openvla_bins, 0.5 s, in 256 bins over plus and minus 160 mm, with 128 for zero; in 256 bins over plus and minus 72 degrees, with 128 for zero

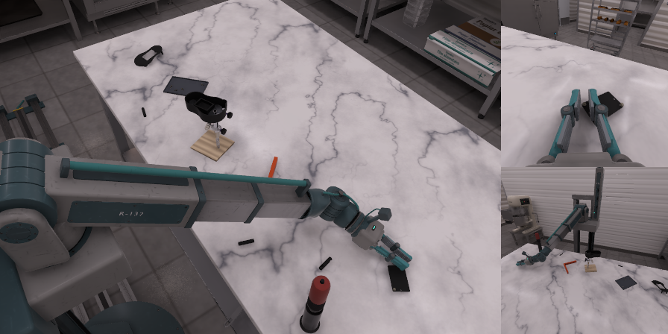R 389 238 1032, 77 62 -14, -55 53 -65, 13. Base. Camera 972, 0 -65 -76

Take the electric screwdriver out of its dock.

99 112 81 151 138 141 67 128 128 128
